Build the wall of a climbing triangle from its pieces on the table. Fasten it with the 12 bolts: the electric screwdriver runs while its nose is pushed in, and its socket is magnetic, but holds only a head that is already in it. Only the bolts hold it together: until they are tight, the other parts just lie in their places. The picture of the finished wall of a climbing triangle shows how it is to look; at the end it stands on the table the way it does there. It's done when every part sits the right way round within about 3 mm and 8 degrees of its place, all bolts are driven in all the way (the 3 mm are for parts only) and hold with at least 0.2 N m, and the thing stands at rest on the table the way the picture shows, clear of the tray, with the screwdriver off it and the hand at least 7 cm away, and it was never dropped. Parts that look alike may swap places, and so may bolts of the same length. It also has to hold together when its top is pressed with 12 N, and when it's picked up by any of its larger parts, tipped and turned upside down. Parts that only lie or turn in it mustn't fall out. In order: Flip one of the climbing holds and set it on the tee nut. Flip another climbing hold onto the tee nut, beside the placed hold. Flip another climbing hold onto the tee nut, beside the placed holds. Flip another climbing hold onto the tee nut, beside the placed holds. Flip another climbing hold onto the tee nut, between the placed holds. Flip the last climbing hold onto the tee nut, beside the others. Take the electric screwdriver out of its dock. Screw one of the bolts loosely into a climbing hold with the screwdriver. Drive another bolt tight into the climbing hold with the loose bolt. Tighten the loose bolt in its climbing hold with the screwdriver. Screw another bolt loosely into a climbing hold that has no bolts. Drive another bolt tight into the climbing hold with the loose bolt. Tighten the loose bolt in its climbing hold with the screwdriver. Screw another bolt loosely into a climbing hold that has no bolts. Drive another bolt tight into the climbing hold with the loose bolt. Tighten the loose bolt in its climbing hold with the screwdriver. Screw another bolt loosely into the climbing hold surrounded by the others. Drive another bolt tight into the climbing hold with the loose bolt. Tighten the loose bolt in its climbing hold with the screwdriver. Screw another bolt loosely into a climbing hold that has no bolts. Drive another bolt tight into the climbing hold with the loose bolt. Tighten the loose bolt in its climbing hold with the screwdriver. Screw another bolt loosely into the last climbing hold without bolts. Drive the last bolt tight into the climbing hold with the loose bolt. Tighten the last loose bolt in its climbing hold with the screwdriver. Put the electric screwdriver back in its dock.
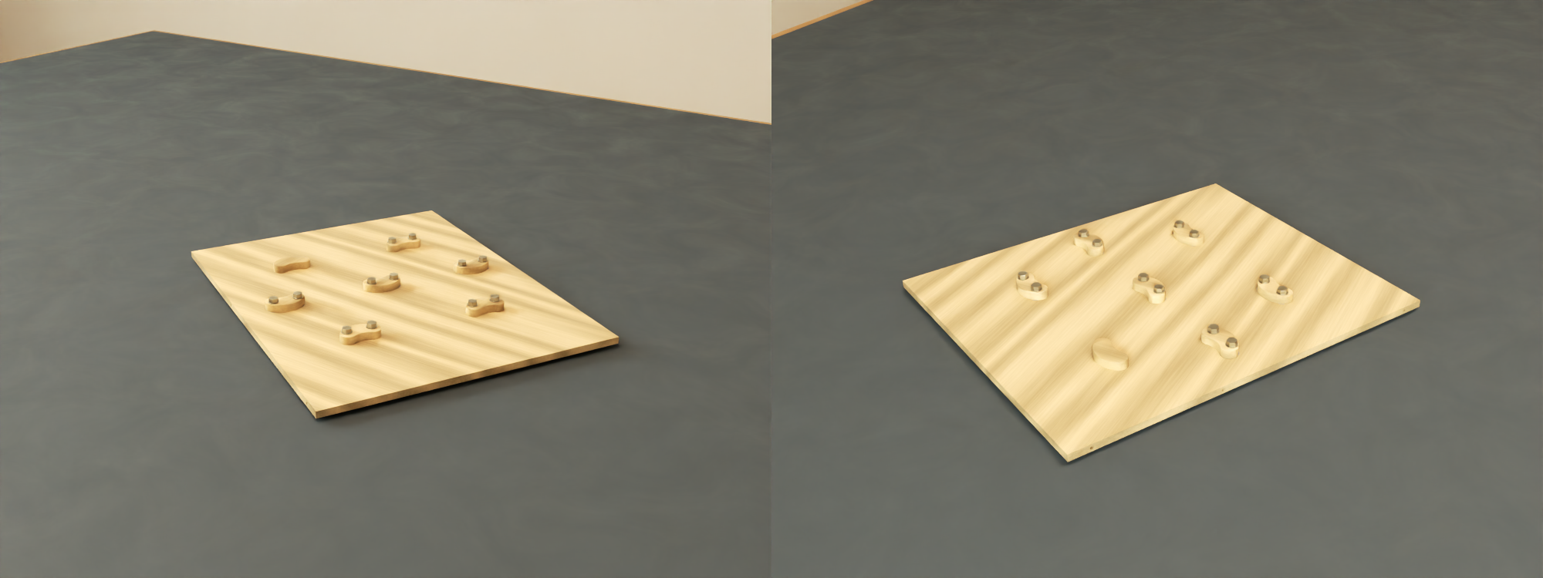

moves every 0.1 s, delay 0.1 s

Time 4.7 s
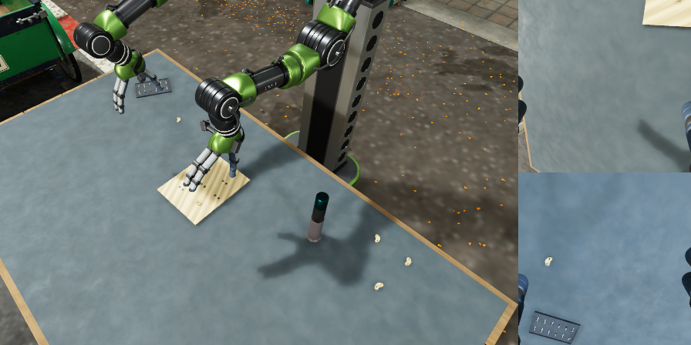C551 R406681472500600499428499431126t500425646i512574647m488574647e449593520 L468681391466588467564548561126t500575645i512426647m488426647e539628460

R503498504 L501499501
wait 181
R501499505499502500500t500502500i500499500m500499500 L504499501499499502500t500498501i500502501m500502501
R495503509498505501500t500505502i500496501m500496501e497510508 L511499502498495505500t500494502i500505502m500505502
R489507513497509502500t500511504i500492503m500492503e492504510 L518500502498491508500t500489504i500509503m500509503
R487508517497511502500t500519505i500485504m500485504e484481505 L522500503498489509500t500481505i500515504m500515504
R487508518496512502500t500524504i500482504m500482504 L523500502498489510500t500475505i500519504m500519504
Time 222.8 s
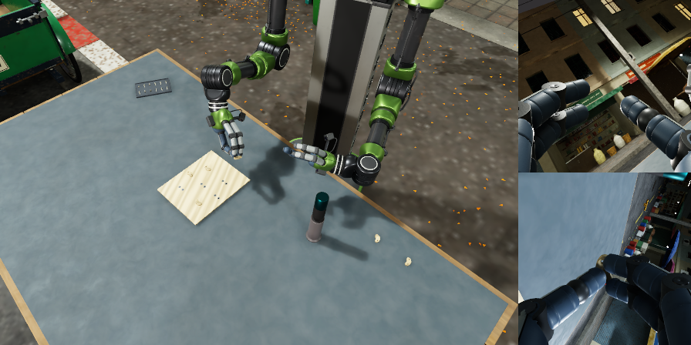C551 R480702433540538417548414484000t500492644i512508646m488508646e512691546 L521685420418444484447562558026t500522646i512479647m488479646e611691496

R493504502503481524500
R493504502503481523500
R494504502504481523500
R494504502504481522500
R495504502505481522500
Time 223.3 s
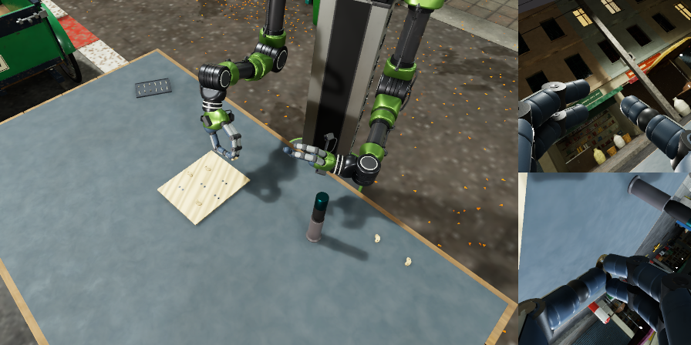C551 R477705434545555430575434497000t500492644i512508646m488508646e509690542 L521685420418444484447562558026t500522646i512479647m488479646e611691496

R495504502505481521500
R494503502506481521500
R494503502506481520500
R495503502506481520500
R496503502506482519500
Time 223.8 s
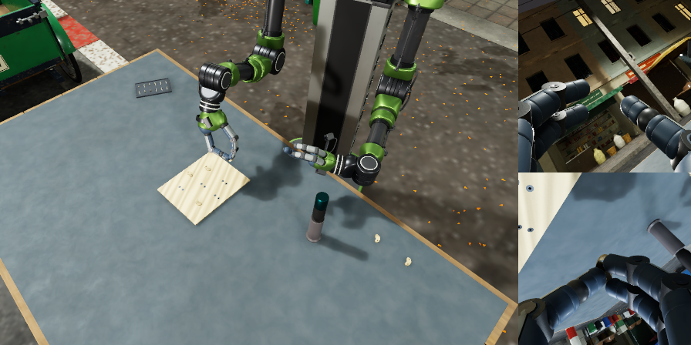C551 R475707435543573447589457514000t500492644i512508646m488508646e507689538 L521685420418444484447562558026t500522646i512479647m488479646e611691496

R496503502507482519500
R496503501507482518500
R496503501508482518500
R496503501508483517500
R496503501508483517500
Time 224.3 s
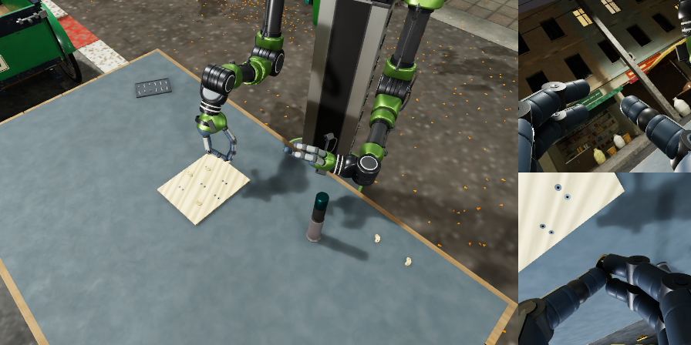C551 R473709435535587464592477533000t500492644i512508646m488508646e506689534 L521685420418444484447562558026t500522646i512479647m488479646e611691496

R496504502508483516500
R496503502508483516500
R497503502509483515500
R497502502508485514500
R498502501506489510500
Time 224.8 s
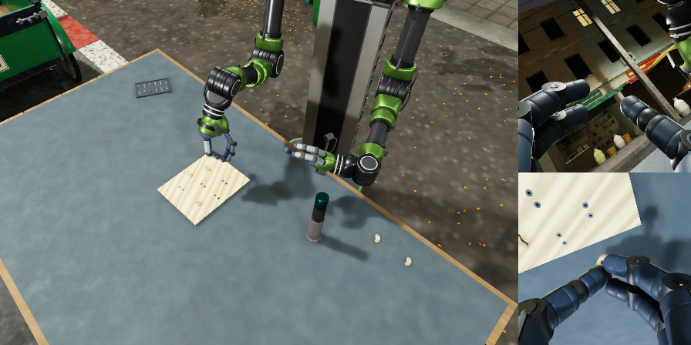C551 R471710436521596481585491552000t500493644i512508646m488508646e506688530 L521685420418444484447562558026t500522646i512479647m488479646e611691496

R499501501
hold
hold
hold
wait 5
R500500501502497503500 L501500501
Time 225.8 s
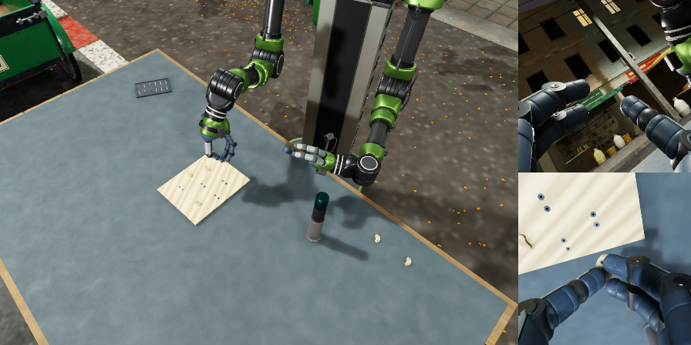C551 R470711436516598487582495558000t500493644i512508646m488508646e506688529 L521685420418444484447562558026t500522646i512479647m488479646e611691496

R498501500505493507500
R498502500507489510500 L501501501
R498503500508486512500
R498503501508487511500
R499502501507489509500
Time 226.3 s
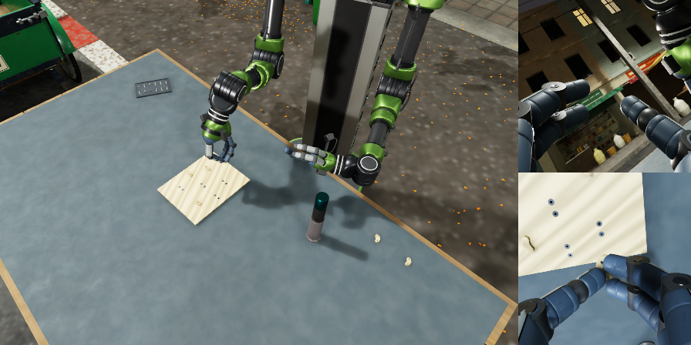C551 R469712436507600495575498566000t500493644i512508646m488508646e506687527 L521685420418444484447562558026t500522646i512479647m488479646e611691496

R499501501505493506500
hold
R500500501501498502500
hold
hold
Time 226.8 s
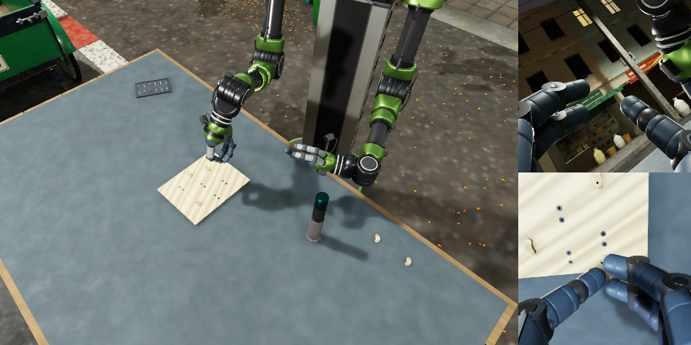C551 R468712436500600501569499572000t500493644i512508646m488508646e507687526 L521686420418444484447562558026t500522646i512479647m488479646e611691496

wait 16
R500503501
R500511501
R501523501
R502535500
R502545500
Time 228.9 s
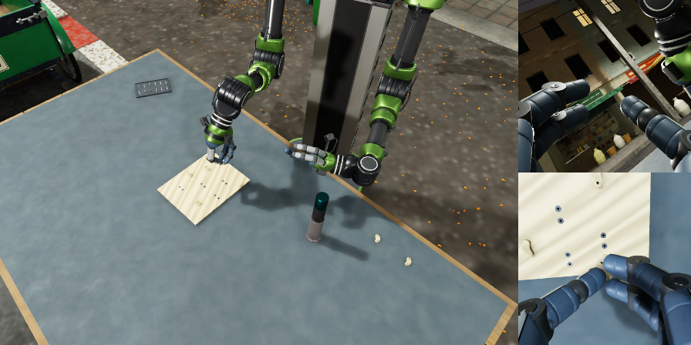C551 R468715436500600501569499572000t500493644i512508646m488508646e507687527 L521685420418444484447562558026t500522646i512479647m488479646e611691496

R502550500
R501548500
R501541501
R501531501
R501520501
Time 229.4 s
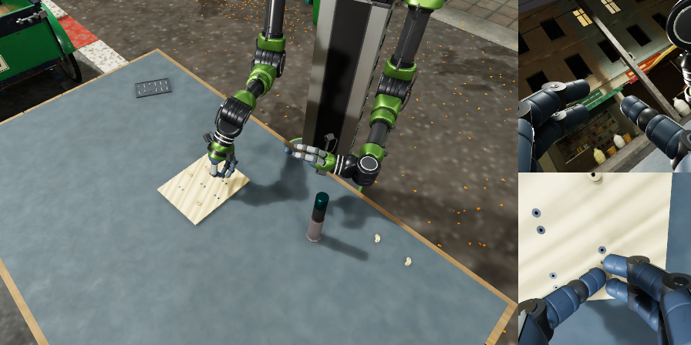C551 R469733436500600501569499572000t500493644i512508646m488508646e508688530 L521685420418444484447562558026t500522646i512479647m488479646e611691496

R500512500
hold
Rt500505498i500496498m500496498
R501501501t500499499i500501499m500501499
Rt500492501i500507500m500507500
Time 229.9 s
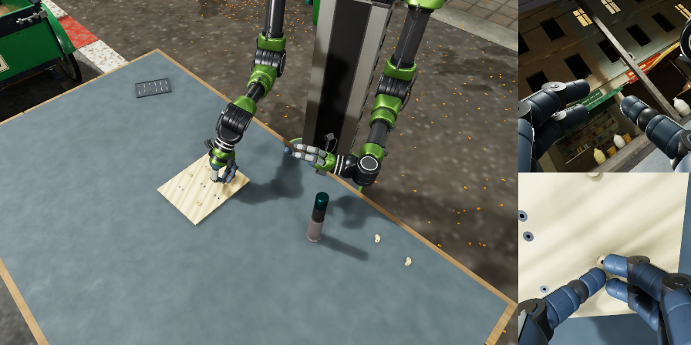C551 R469738436500600501569499572000t500493644i512508646m488508646e508688531 L522685420418444484447562558026t500522646i512479647m488479646e611691496

Rt500489502i500510501m500510501
Rt500488502i500510502
R500499501i500505501
Rt500498500
hold
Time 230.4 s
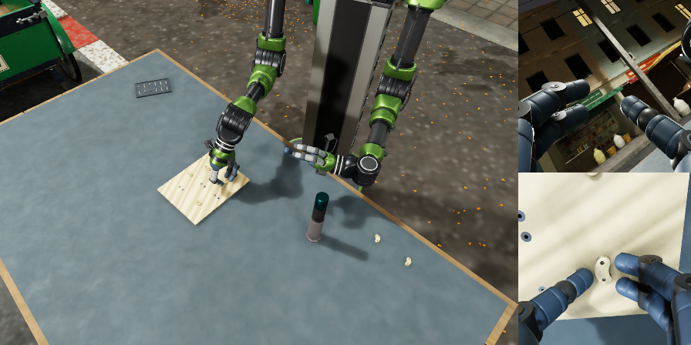C551 R469739436500600501569499572019t500481646i512517647m488517647e509688531 L521685420418444484447562558026t500522646i512479647m488479646e611691496

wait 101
R500498500 L503499500501500500500
R501494500499501499500 L509499496505498499500
R501488500498503498500 L519498491510495499500
R501483500496507495500 L531497485517492499500
R500480499494512491500 L542496479523489498500
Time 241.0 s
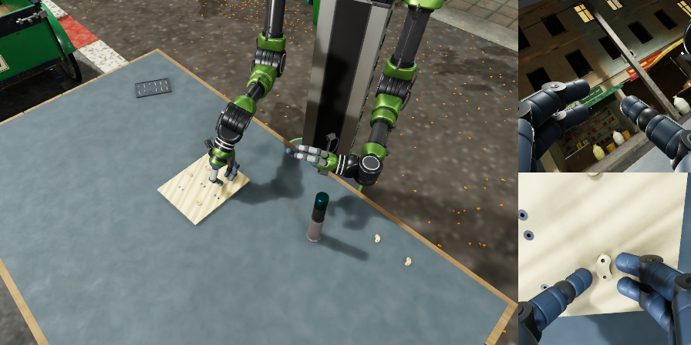C551 R469737436501600500570499572019t500481645i512517647m488517647e508688531 L524685418418446481446560559026t500522646i512479647m488479646e612691497

R498480497490519485500 L551496475528486498500
R496481494486525481500 L556496471532485498500
R494482492483530477500 L559496469533484498500
R492481490482532475500 L561496467534483498500
R489479490481534474500 L562496468534483498500
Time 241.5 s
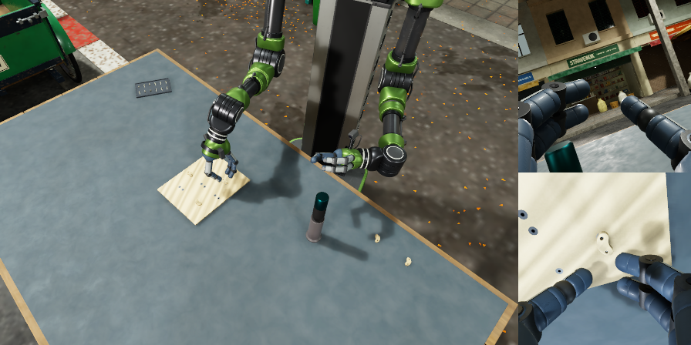C551 R469730434518597484585493553019t500481645i512517647m488517647e507688531 L542685407422462450437539567026t500522646i512479647m488479646e615691507

R486477490482534474500 L563495468534483498500
R483474491482534474500 L564494468534483498500
R480472492482534474500i500501500m500501500 L564493468534483499500
R476470493481535473500 L563493471534482500500
R472469494481535473500 L563493477534482502500
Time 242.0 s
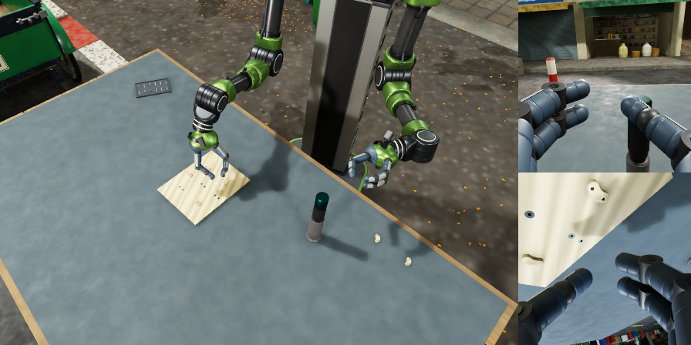C551 R464721429534579449594470515019t500481645i512518647m488518647e505689534 L566684393436494424424511564026t500522646i512479647m488479646e614691511

R468468497482535473500 L564494486533480506500
R465468499482534473500t500499500 L565494496532479511500
R463467502482534473500 L567495504531477515500
R461466504482534473500 L568495509530476518500
R459466508482534472500 L569495511530476519500
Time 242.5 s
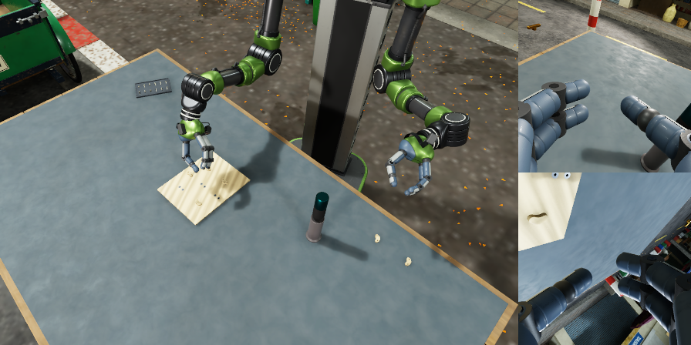C551 R452709427526551418577438486021t500480645i512518647m488518647e503689536 L592683386456526414411481540026t500522646i512479647m488479646e612691510

R457467512482534472500 L569495512530476519500
R455468517482534472500 L569495511530476519500
R454469521482533471500i500501500m500501500 L569494511530475519500
R452470525482533471500 L570495510530475519500
R452471529482532471500 L570495510529475519500
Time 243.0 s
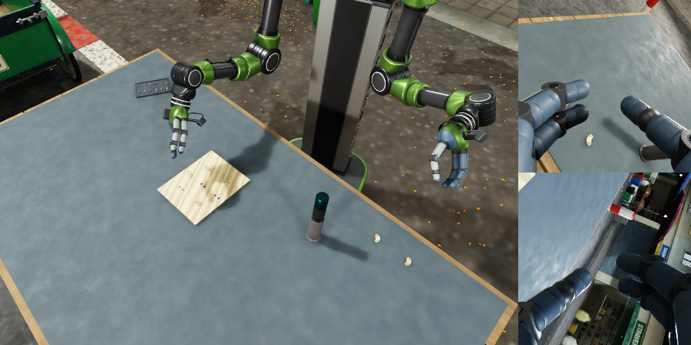C551 R435695431498523403539411478021t500480646i512518647m488518647e502689539 L619682390473552419413450497026t500522646i512479647m488479646e611691508

R452474532482532470500 L568497510528476519500
R454477535482532470500 L562497509526478517500
R455480538482532469500 L551498508522482514500
R456482541482531469500t500499500 L538498506516486510500
R458485544481531469500 L523499504510491506500
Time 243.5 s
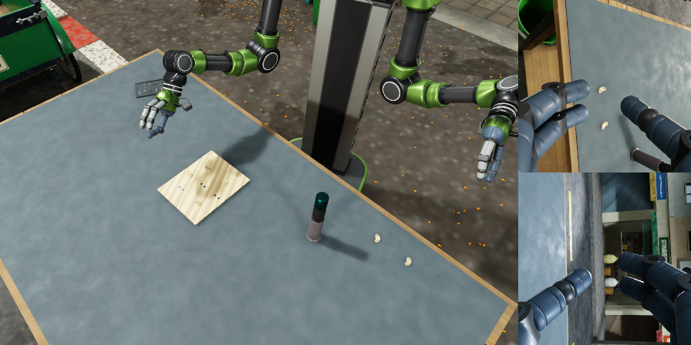C551 R416685443463508408494400494022t500480646i512519647m488519647e502689542 L644682394480574436434441453026t500522646i512479647m488479646e619691497

R460488546481530469500
R463492548481530468500
R466494549481529468500
R471496550481528467500
R476499550481528467500
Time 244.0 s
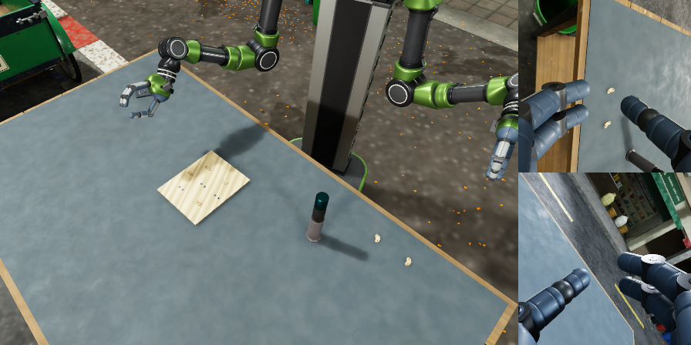C551 R400681461432509427458414529023t500479646i512519647m488519647e501690544 L650682394481578441441442443026t500522646i512479647m488479646e622690494

R481500550480527466500
R485501550480527466500i500501500m500501500
R489502550480526466500
R493502550480525465500
R497503548479524465500
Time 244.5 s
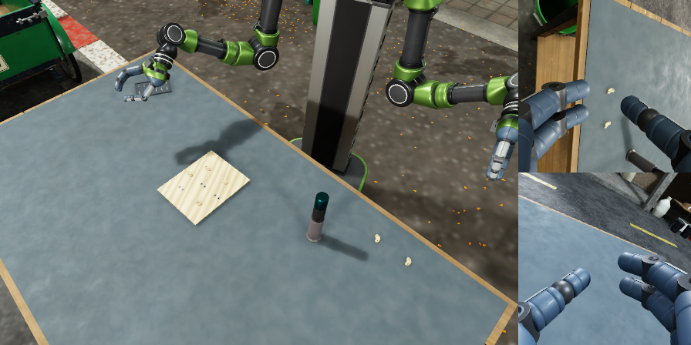C551 R392681481418528451444450566024t500479646i512520647m488520647e502690547 L650682394481578441441443443026t500522646i512479647m488479646e622690494

R502503546479523464500t500499500
R506502544478522464500
R510501541478521464500
R514501539478520464500
R518501536478519463500i500501500m500501500
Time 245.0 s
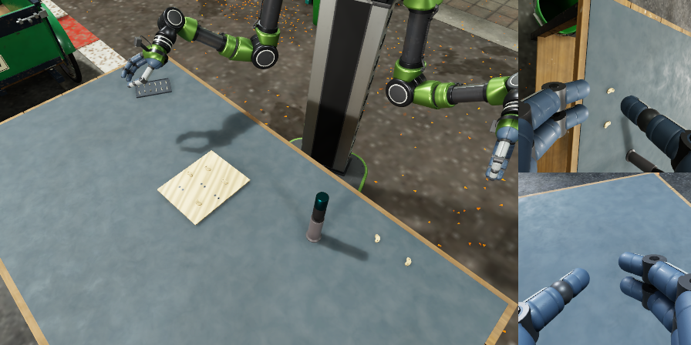C551 R392682499424554463455498589025t500478646i512520647m488520647e502690549 L650682394481578441441443443026t500522646i512479647m488479646e622690494

R522499532477518463500
R525496529477517463500
R527494525478515464500
R527492522479513466500
R524492518483510472500
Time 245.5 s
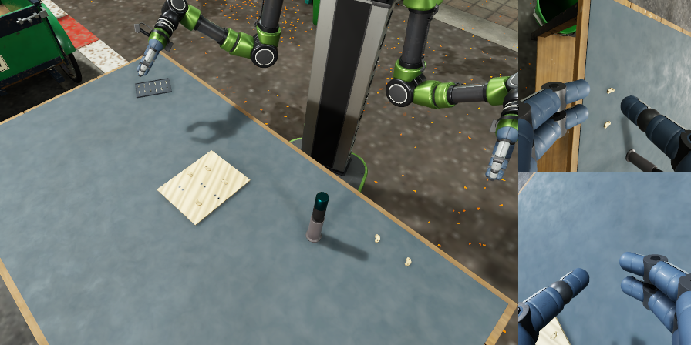C551 R401682511447574459487541590026t500478646i512521647m488521647e503690551 L650682394481578441441443443026t500522646i512479647m488479646e622690494

R519493513487508479500
R512495508
R506497504496502494500
hold
hold
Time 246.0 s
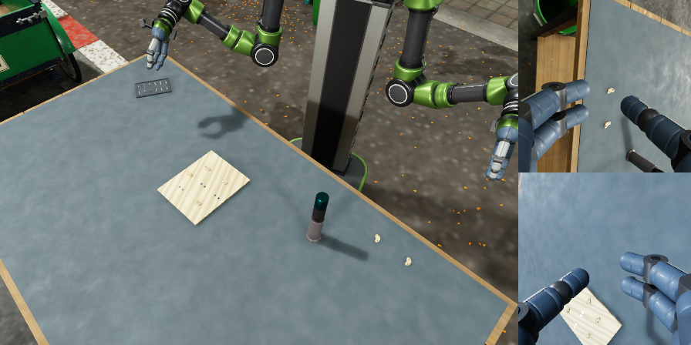C551 R408680515463578450509557582026t500478646i512521647m488521647e504690552 L650682394481578441441443443026t500522646i512479647m488479646e622690494

hold
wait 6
R501500501e503496500 L500500501e499496502
Re505492500 Le497492503
Re508487500 Le495486505
R500501501e510482499 Le494482507
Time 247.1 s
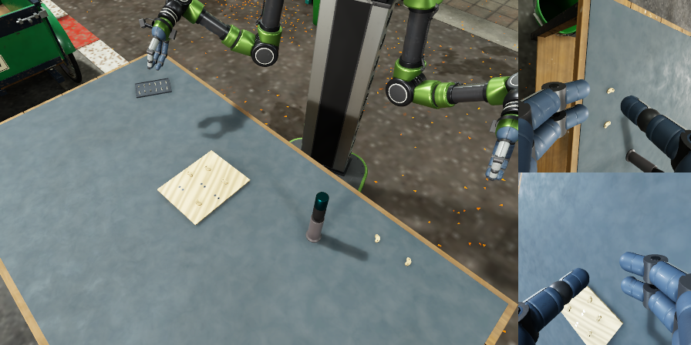C551 R408680515464578450510557582026t500478646i512521647m488521647e505689552 L650682394481578441441443443026t500522646i512479647m488479646e621689495

Re511479499 Le493479508
Re512476499 L501501501e492476509
Re512474499 Le492474508
Re511473499 Le493473508
Re511473499 Le493473508
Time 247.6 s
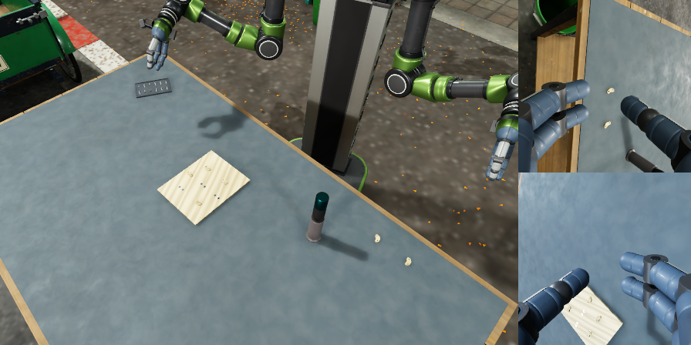C551 R408681515464578450510557582026t500478646i512521647m488521647e509682552 L650682394481578441441442443026t500522646i512479647m488479646e619682497

R501499502e510474499 Le494474507
Re508476499 L500499501e495476506
Re506480500 L500499502e496480505
hold
Re503489500 Le498489502
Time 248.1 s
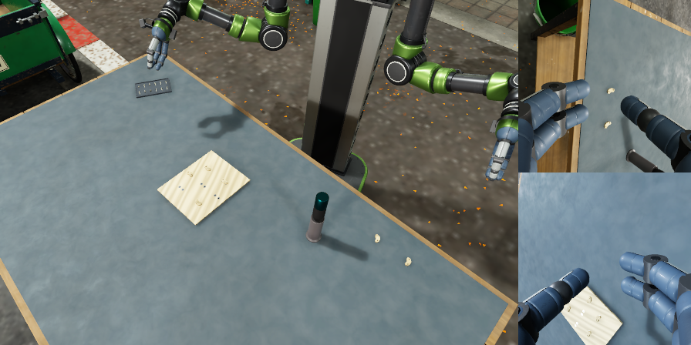C551 R408681515464578450510557582026t500478646i512521647m488521647e512672552 L650682394481578441441442443026t500522646i512479647m488479646e616672500

hold
hold
hold
hold
hold
hold
